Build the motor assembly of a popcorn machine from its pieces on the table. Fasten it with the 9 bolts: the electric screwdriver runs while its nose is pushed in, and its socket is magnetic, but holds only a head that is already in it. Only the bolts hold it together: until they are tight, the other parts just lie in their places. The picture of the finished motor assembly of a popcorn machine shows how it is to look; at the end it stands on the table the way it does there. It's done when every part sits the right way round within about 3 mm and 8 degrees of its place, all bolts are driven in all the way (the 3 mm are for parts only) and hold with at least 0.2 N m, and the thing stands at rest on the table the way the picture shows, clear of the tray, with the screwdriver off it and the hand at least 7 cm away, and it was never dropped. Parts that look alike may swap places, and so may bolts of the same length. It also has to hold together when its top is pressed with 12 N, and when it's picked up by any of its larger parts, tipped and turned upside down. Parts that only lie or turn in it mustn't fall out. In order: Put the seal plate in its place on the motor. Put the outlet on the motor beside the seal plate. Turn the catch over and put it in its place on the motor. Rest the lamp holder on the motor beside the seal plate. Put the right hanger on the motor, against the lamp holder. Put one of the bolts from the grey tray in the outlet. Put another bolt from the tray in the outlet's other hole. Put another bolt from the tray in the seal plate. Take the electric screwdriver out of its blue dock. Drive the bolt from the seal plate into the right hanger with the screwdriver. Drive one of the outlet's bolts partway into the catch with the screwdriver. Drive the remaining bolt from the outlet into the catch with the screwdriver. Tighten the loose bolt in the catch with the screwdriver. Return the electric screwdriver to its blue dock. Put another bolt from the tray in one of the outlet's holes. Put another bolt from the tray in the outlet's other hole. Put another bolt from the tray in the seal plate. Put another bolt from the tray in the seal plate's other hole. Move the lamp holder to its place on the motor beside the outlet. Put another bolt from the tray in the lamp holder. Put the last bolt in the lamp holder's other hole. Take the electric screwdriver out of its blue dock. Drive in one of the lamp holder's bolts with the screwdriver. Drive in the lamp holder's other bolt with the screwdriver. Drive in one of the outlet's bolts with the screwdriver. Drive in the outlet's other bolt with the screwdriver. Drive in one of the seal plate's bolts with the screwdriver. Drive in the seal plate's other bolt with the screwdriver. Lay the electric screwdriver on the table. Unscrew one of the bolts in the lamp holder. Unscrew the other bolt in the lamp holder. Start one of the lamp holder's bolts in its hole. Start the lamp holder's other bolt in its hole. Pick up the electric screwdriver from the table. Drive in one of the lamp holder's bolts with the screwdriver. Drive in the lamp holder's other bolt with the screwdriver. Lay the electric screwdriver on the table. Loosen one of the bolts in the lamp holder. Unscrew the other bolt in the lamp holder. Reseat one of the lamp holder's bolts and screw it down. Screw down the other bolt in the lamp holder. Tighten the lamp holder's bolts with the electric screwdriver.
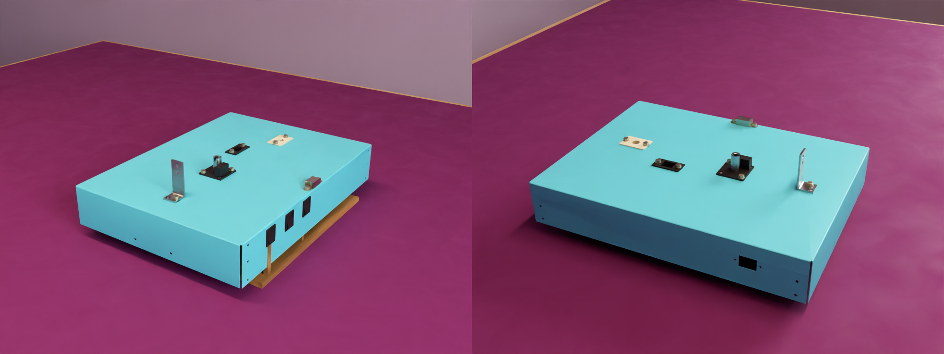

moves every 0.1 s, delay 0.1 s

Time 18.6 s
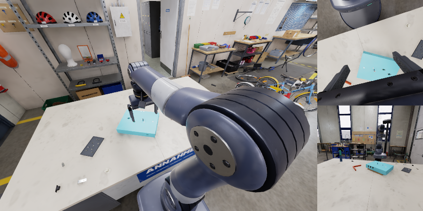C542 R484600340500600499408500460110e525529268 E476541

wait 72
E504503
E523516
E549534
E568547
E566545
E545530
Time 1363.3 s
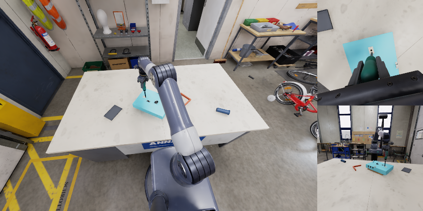C554 R460660418486599504537501593031e499573342 E494554

hold
hold
R501503499
hold
hold
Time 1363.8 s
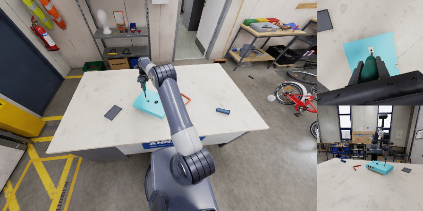C554 R460660418486599504537501593031e499573342 E494554

R501504499
hold
hold
hold
hold
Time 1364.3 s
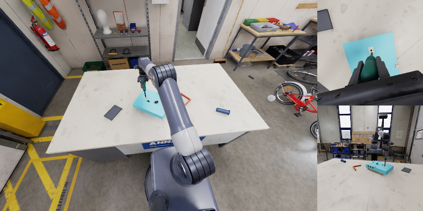C554 R460661418486599504537501593031e499573342 E494554

hold
R501504499
hold
hold
hold
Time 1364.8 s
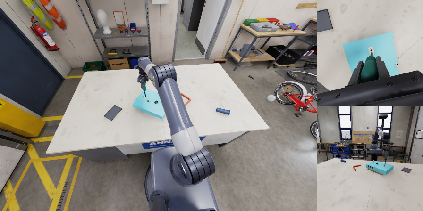C554 R460661418486599504537501593031e499573342 E494554

hold
hold
hold
hold
hold
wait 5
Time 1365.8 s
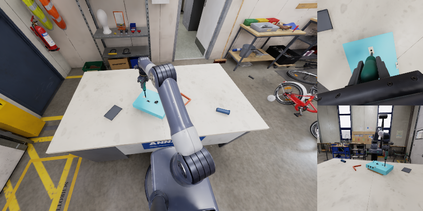C554 R460661418486599504537501593031e499573342 E494554

hold
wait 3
R501503500
R501500499
R501495499
R501490499
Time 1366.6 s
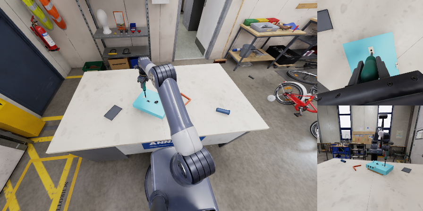C554 R460660418486599504537501593031e499573342 E494554

R501485498
R504481496
R506483494
R505489496
hold
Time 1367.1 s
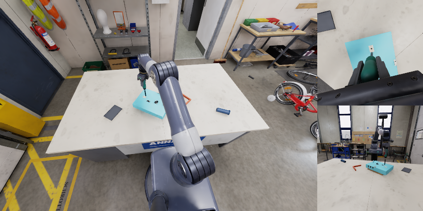C554 R461653416486599505537501593031e500568339 E494554

hold
hold
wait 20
R501492499
R502484499
R505484492500496500500
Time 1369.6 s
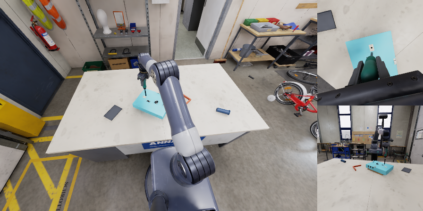C554 R461652416486599505537501593031e500567339 E494554

R509491482500490500500
R510498477500488500500
R510505478500489500500
R507509484500492500500
R504510492500496500500
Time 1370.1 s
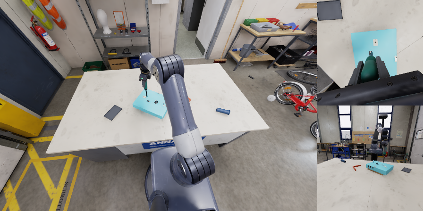C554 R465649408486599503522500598031e503559334 E494554

R502507496
hold
hold
hold
hold
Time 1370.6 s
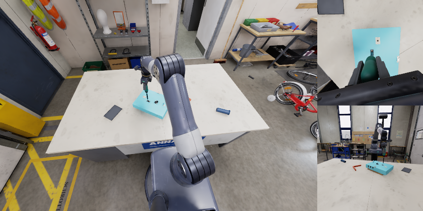C554 R466653406486599502519500598031e503559333 E494554

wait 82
R501499500
R499501501
R498502501
R498503500
R499503500
R499503500
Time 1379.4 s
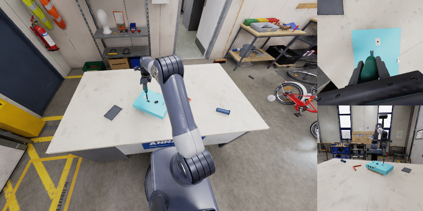C554 R465655407486599502519500598031e503560334 E494554

R499503500
R499503499
R500502499
hold
hold
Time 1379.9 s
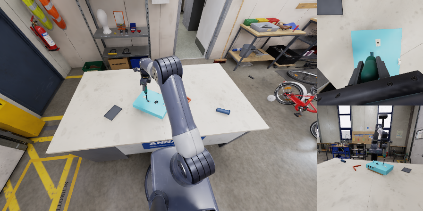C554 R464657407486599502519500598031e502562335 E494554

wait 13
R501499499
R502501498
R502502498
hold
R501499499
R501499499
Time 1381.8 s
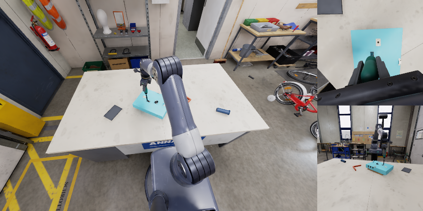C554 R464658407486599502519500598031e502562335 E494554

hold
R501499500
R501500500
R501500499
R501498499
hold
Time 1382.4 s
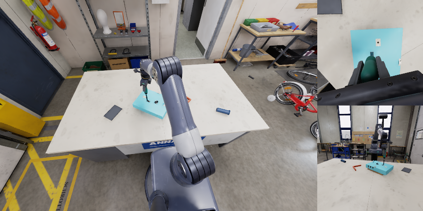C554 R464659407486599502519500598031e502562335 E494554

R501498499
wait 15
R501499499
R501500499
R501500499
R501498499
hold
hold
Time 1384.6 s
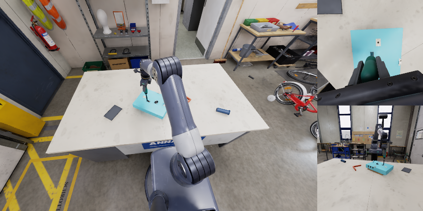C554 R464659407486599502519500598031e502562335 E494554

hold
hold
hold
hold
hold
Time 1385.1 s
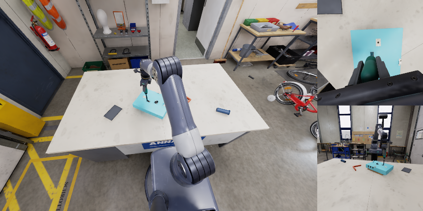C554 R464659407486599502519500598031e502562335 E494554

hold
hold
hold
hold
hold
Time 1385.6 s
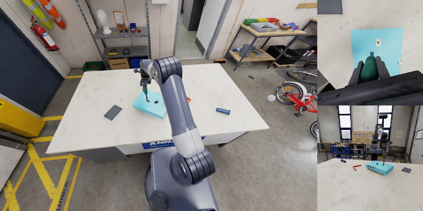C554 R464659407486599502519500598031e502562335 E494554

hold
hold
hold
hold
hold
R501499499
hold
R501499500
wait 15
R500499499
hold
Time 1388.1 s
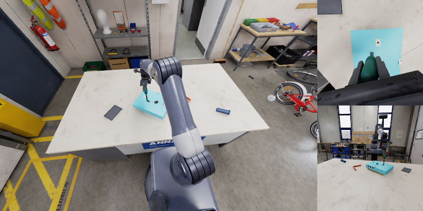C554 R464659407486599502519501598031e502562336 E494554

R500500499
hold
R501499499
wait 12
R501500499
R501501499
R501502499
R501503499
hold
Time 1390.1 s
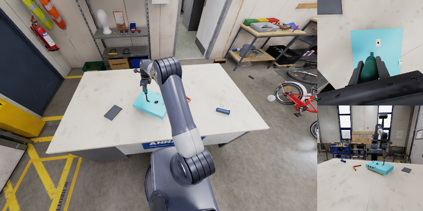C554 R464659407486599502519501598031e501563336 E494554

hold
R501503499
hold
hold
hold
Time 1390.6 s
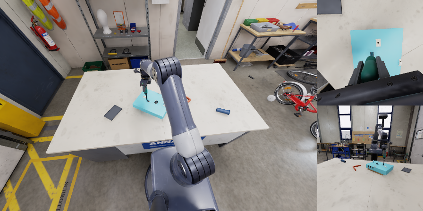C554 R464660407486599502519501598031e501563336 E494554

R501503499
hold
hold
hold
hold
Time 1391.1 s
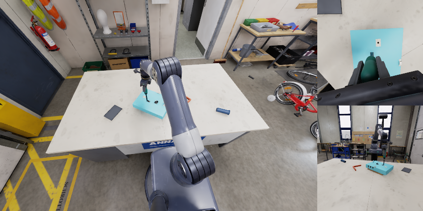C554 R464660407486599502519500598031e501563336 E494554

R501503499
hold
hold
R501503499
hold
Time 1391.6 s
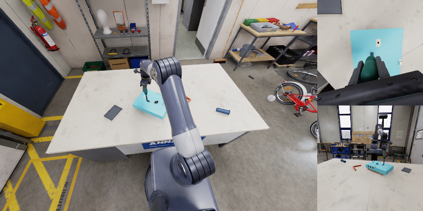C554 R464660407486599502519500598031e501563336 E494554

hold
R501503499
hold
hold
R501503499
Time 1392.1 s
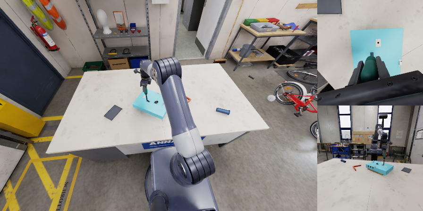C554 R464660407486599502519500598031e501563336 E494554

hold
hold
R501503499
hold
hold
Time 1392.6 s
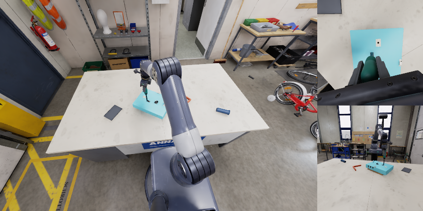C554 R464660407486599502519500598031e501563336 E494554

R500503499
hold
R501503499
hold
hold
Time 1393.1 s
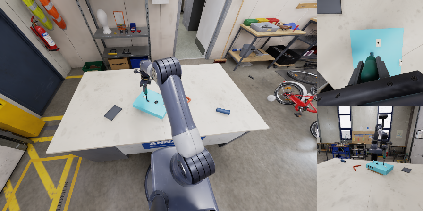C554 R464660407486599502519500598031e501563336 E494554

hold
R501503499
hold
hold
hold
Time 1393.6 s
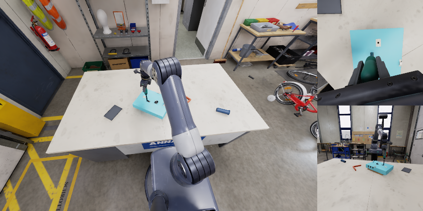C554 R464661407486599502518500598031e501563336 E494554

hold
R500503499
hold
hold
R501503499
hold
